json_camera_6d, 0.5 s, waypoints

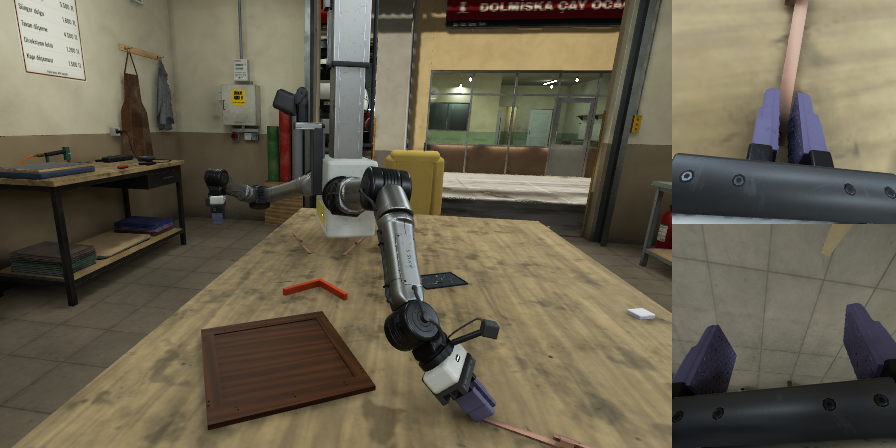R -490 -21 1615, -2 97 25, 18 25 -95, 94. L 244 306 645, 65 74 -15, -45 21 -87, 12. Base. Camera 1235, 2 -97 -25
{"right": {"position": [-0.490, -0.021, 1.615], "rotation": [0.984, -0.026, 0.176, 0.176, 0.252, -0.952], "gripper": 0.094}, "left": {"position": [0.244, 0.306, 0.645], "rotation": [0.614, -0.633, -0.471, -0.447, 0.212, -0.869], "gripper": 0.012}, "base": [0.000, 0.000, 0.000]}

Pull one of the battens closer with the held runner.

{"right": {"position": [-0.490, -0.021, 1.615], "rotation": [0.984, -0.026, 0.176, 0.176, 0.252, -0.952], "gripper": 0.094}, "left": {"position": [0.254, 0.288, 0.715], "rotation": [0.697, -0.711, -0.086, 0.134, 0.248, -0.959], "gripper": 0.009}, "base": [0.000, 0.000, 0.000]}
